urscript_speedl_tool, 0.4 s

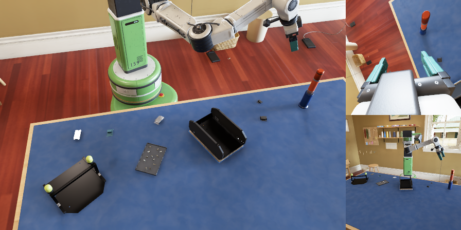R 532 717 1073, 44 88 18, 0 20 -98, 94. Base. Camera 1819, 0 75 66, 100 0 0

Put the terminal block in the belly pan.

speedl(in_tool([-0.059, 0.074, 0.007, -0.28, -0.32, 1.03]), a=5)
rq_move(0)
set_base([0.000, 0.000, 0.000])
